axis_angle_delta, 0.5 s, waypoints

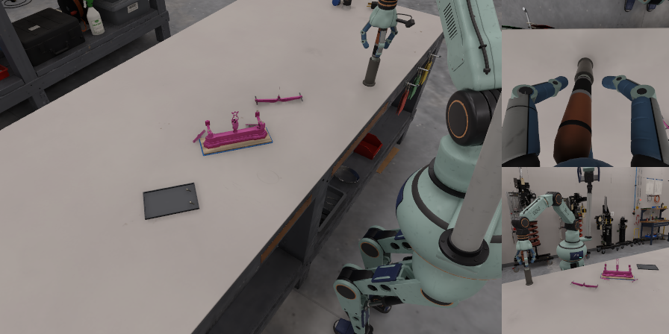R 374 -468 150, -1 -3 -100, 50 86 -3, 60, tips 0 -38 147, 33 18 146, -33 19 146. Base. Camera -13 787 836, 42 -55 -73, -80 -60 -1

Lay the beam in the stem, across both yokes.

position: 0.0 0.0 1.7; gripper: 5.9; thumb: 0.0 0.0 0.0; index: 0.0 0.0 0.0; middle: 0.0 0.0 0.0
